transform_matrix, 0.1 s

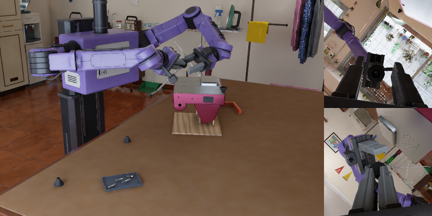R 511 -10 303, -8 96 -26, -47 -26 -84, 9. L 504 44 285, -17 -97 -20, 87 -6 -48, 44. Base. Camera 1325 -1069 587, -61 72 -33, 76 65 1
right matrix: 0.876 -0.475 -0.080 0.511 -0.055 -0.264 0.963 -0.010 -0.478 -0.840 -0.257 0.303; gripper: 0.009
left matrix: -0.454 0.874 -0.171 0.504 0.253 -0.058 -0.966 0.044 -0.854 -0.482 -0.195 0.285; gripper: 0.044
base: 0.000 0.000 0.000

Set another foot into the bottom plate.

right matrix: 0.876 -0.476 -0.080 0.511 -0.055 -0.264 0.963 -0.010 -0.479 -0.839 -0.257 0.303; gripper: 0.007
left matrix: -0.454 0.875 -0.170 0.505 0.252 -0.058 -0.966 0.031 -0.855 -0.481 -0.194 0.288
